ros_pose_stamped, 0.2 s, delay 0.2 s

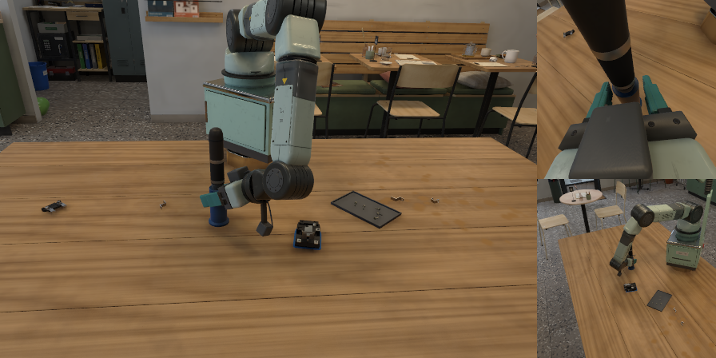R 333 169 70, 0 -88 -47, -100 0 0, 56. Camera 868 742 508, -70 -55 -45, -63 77 3
pose: {position: {x: 0.3334, y: 0.1692, z: 0.0701}, orientation: {x: 0.606, y: -0.607, z: 0.362, w: 0.365}}
gripper: {position: 0.0561}

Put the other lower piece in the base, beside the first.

pose: {position: {x: 0.3334, y: 0.1690, z: 0.0697}, orientation: {x: 0.607, y: -0.607, z: 0.362, w: 0.365}}
gripper: {position: 0.0657}
